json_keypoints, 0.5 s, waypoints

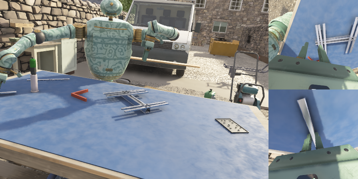R 517 -688 23, 11 -32 -94, 95 31 0, 14. L 491 186 250, -7 -16 -98, 99 -13 -5, 34. Base. Camera 1743 -206 457, -92 25 -31, 23 97 9
{"right": {"points": [504.4, -649.4, 136.1, 500.9, -693.4, 23.2, 533.1, -683.0, 23.3]}, "left": {"points": [499.1, 205.4, 367.8, 517.7, 182.8, 248.4, 464.4, 189.7, 250.9]}, "base": [0.0, 0.0, 0.000]}

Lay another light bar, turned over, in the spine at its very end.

{"right": {"points": [504.8, -640.0, 264.7, 508.4, -676.1, 149.9, 527.5, -670.1, 150.4]}, "left": {"points": [508.6, 195.8, 368.7, 528.8, 166.3, 251.1, 475.2, 171.9, 252.8]}, "base": [-0.1, -0.1, 0.000]}
